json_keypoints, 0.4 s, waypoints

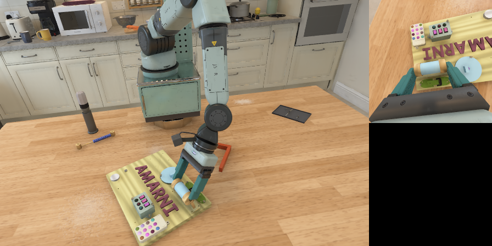R 494 1 71, 22 -47 -85, -91 -42 0, 77. Camera 945 -31 575, -84 8 -54, 13 99 -7
{"arm": {"points": [467.3, 57.0, 173.5, 538.0, 21.1, 71.3, 450.6, -19.9, 70.8]}}

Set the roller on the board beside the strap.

{"arm": {"points": [466.6, 59.3, 171.1, 534.0, 21.0, 69.6, 455.1, -15.8, 68.4]}}
